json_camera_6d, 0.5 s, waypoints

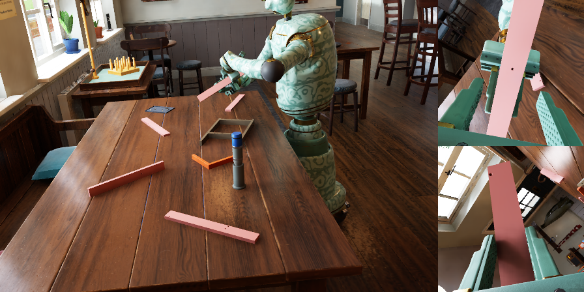R 0 -310 2061, -64 31 -71, 54 83 -12, 34. L 58 -358 1984, 4 13 99, 53 84 -13, 62. Base. Camera 683, -6 -92 -39
{"right": {"position": [0.000, -0.310, 2.061], "rotation": [-0.552, 0.456, 0.698, 0.537, 0.835, -0.121], "gripper": 0.034}, "left": {"position": [0.058, -0.358, 1.984], "rotation": [0.848, -0.529, 0.036, 0.528, 0.838, -0.134], "gripper": 0.062}, "base": [0.000, 0.000, 0.000]}

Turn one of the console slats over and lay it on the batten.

{"right": {"position": [0.000, -0.310, 2.061], "rotation": [-0.552, 0.457, 0.698, 0.537, 0.834, -0.122], "gripper": 0.024}, "left": {"position": [0.043, -0.342, 2.036], "rotation": [0.843, -0.538, 0.016, 0.535, 0.836, -0.122], "gripper": 0.062}, "base": [0.000, 0.000, 0.000]}
